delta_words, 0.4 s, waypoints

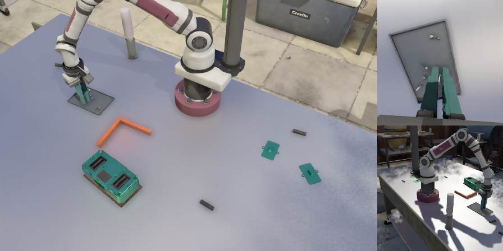R -391 920 890, 0 100 0, -74 0 -67, 6. Camera 936, -1 77 64, 100 1 0

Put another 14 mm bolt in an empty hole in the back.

R up 30 near 5 tipaway 0 close 2
